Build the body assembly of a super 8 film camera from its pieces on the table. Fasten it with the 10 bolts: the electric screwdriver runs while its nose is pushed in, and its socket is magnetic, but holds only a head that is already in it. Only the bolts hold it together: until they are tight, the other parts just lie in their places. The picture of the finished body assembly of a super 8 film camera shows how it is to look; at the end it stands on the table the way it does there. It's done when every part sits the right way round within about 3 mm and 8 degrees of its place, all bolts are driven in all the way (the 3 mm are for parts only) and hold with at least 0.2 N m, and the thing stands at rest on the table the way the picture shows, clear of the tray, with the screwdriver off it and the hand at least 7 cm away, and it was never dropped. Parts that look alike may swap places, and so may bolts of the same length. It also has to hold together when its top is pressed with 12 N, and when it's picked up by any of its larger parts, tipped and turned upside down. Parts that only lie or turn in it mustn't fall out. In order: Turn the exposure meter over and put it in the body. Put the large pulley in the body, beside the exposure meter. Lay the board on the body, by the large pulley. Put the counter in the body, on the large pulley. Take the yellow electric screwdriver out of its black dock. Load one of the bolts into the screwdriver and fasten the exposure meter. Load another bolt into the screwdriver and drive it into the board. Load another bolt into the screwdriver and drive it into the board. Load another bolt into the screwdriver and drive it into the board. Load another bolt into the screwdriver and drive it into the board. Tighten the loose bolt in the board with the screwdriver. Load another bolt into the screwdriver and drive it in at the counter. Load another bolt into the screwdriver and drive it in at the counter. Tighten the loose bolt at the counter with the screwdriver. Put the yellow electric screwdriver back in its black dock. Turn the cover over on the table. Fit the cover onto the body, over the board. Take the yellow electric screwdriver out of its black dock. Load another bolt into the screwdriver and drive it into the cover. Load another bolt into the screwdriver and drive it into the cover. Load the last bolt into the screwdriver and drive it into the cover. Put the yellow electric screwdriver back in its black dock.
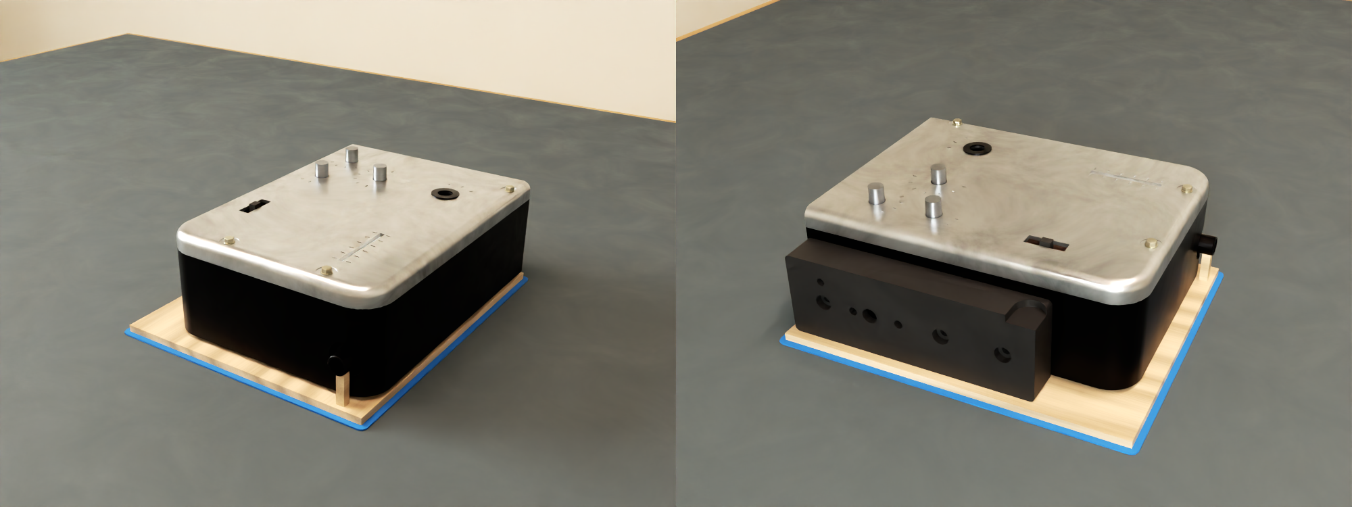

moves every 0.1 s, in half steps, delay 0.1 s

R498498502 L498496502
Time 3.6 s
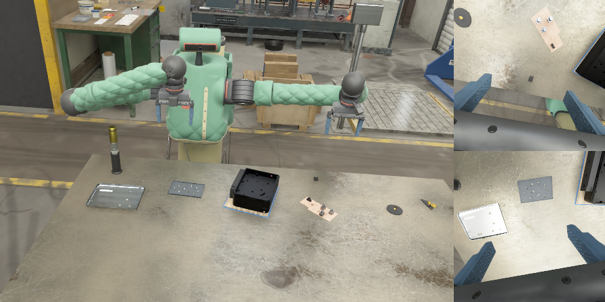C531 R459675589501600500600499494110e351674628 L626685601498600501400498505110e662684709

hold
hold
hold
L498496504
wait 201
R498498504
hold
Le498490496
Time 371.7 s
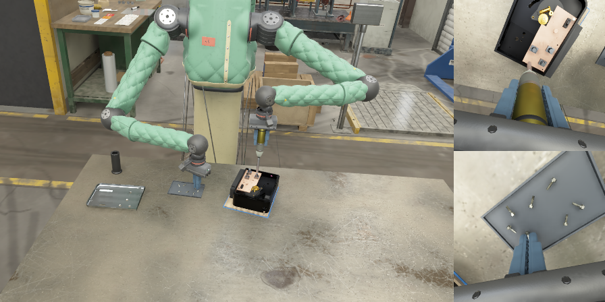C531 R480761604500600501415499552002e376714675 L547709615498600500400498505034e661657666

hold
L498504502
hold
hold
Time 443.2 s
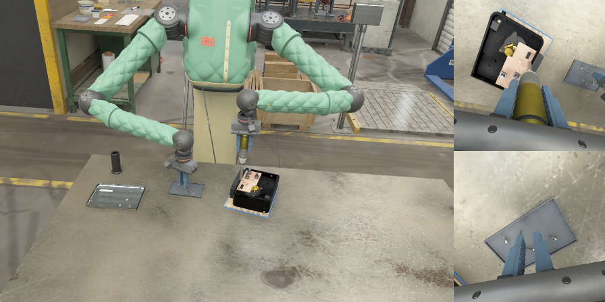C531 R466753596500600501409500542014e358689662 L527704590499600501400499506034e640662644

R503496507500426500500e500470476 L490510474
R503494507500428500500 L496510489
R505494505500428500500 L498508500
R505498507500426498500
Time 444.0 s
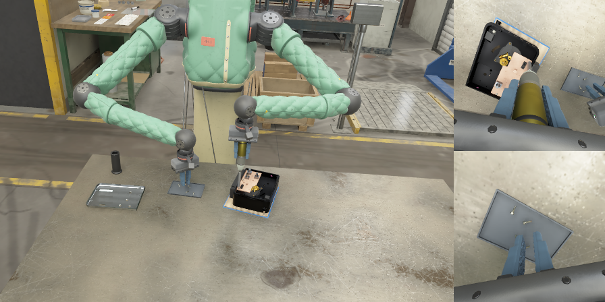C531 R468753598499600500421500439014e356677654 L525707584499600501400499506034e636663642

R503496505500426500500
R503496505500428500500e508474479
R503496505500426498500
R503498507500426500500
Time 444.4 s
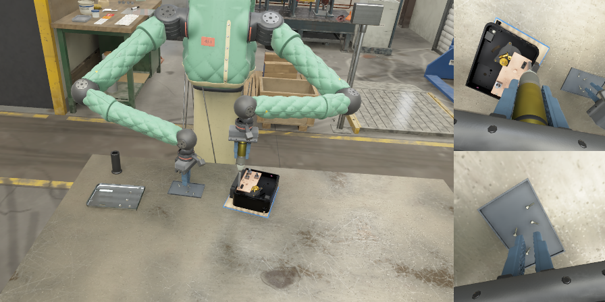C531 R468752598500600500465499406014e356672651 L525707584499600501400499506034e636663642

R503498505500426500500
R505496505500426500500
R503496507500428500500
R503498507500426500500
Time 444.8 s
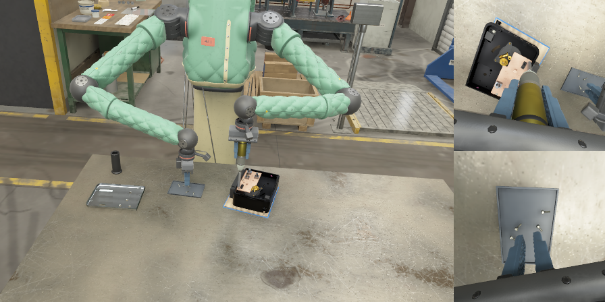C531 R470752599500600499519499402014e357666648 L525708584499600501400499506034e636663642

R503498505500426500500
R505498507500428500500e512476478
R505498505500426500500
R503496505500426500500
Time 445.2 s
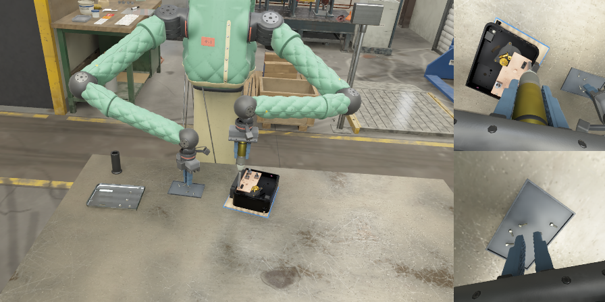C531 R471753600500600499567499426014e358661644 L525708584499600501400499506034e636663642

R503496505502426500500
R503498507502426500500
R503498507500428500500
R503498507500426500500
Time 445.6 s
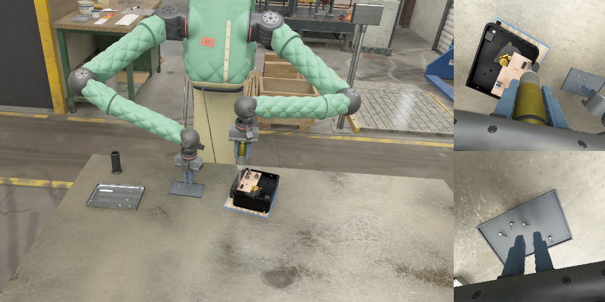C531 R472753601500600500596499471014e359656641 L525707584499600501400499506034e636663642

R503500507500424500500
R503502507500426500500
R503506507500428500500
R503506505500436500500e517484485
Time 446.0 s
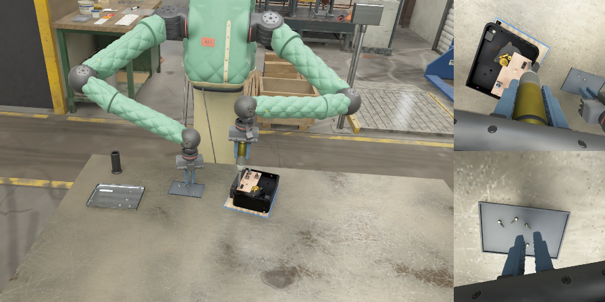C531 R473754602501600500597499526014e360652639 L525708584499600501400499506034e636664642

R501506504500444500500
R501506504500460500500
R501504504500474500500
R500498502500488500500
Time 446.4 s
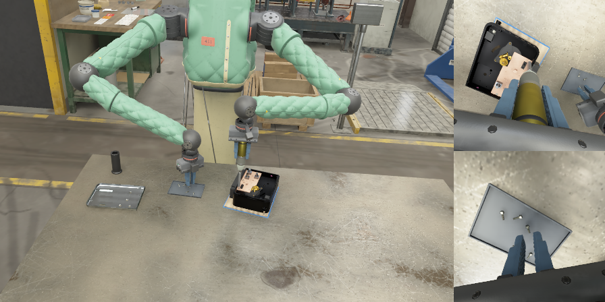C531 R473755602501600500581499559014e362649636 L525708584499600501400499506034e636663642

hold
hold
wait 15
L498498502
L498502502
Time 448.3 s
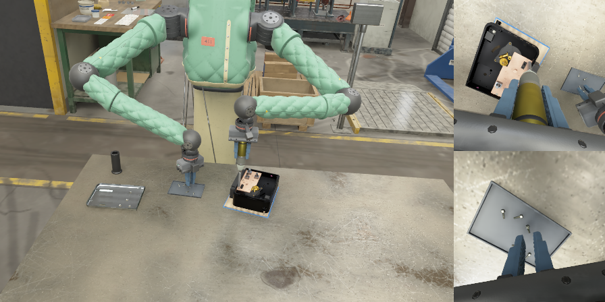C531 R473755602501600500579499561014e363648636 L525708584499600501400499506034e636663642

L498504502
L498502502
hold
L499496504
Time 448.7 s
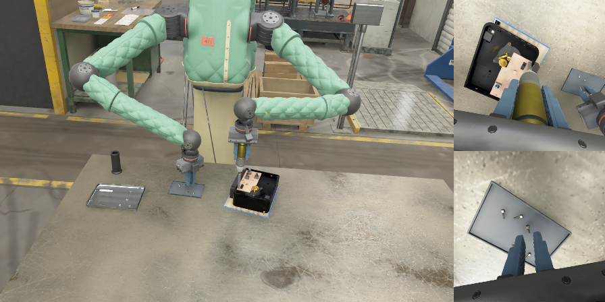C531 R473755602501600500579499561014e363648636 L525709584499600501400499506034e636664642

hold
hold
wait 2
L498496502
L500500502
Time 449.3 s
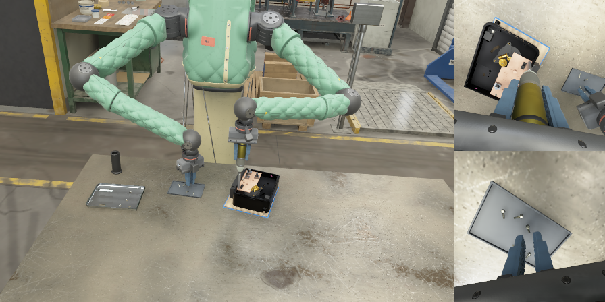C531 R473755602501600500579499561014e363648636 L525709584499600501400499506034e636664642

L500502502
L500504502
hold
hold
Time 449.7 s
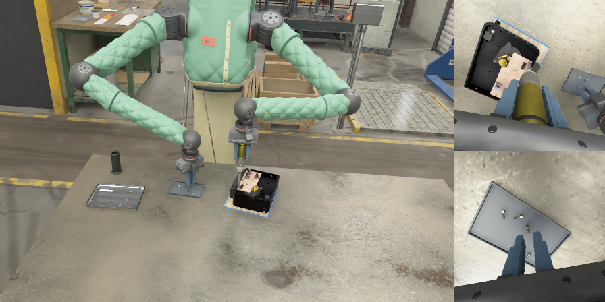C531 R473755602501600500579499561014e363648636 L525709584499600501400499506034e636664642

R500498502 L500504502
hold
L500502502
hold
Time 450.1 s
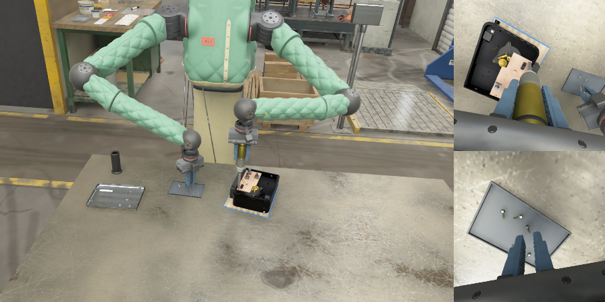C531 R473755602501600500579499561014e363648636 L525710584499600501400499506034e636664642

L498502502
hold
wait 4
L500502502
L500504502
